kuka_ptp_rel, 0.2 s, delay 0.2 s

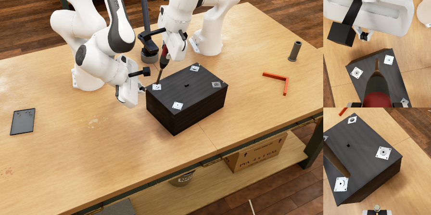R joints -42 -17 46 151 74 58 -110, 473 -233 233, 12 69 -71, 90 -39 -22, 2. L joints 24 16 25 92 9 72 -52, 476 -129 387, -17 -18 -97, -98 15 15, 36. Camera 1279 -528 998, -64 30 -71, 43 91 0

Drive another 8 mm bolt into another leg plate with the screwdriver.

R: GRIP(3.2)
L: PTP_REL {A1 -0.62, A2 4.33, A3 -0.63, A4 -7.58, A5 2.81, A6 4.31, A7 5.45}
L: GRIP(0.3)
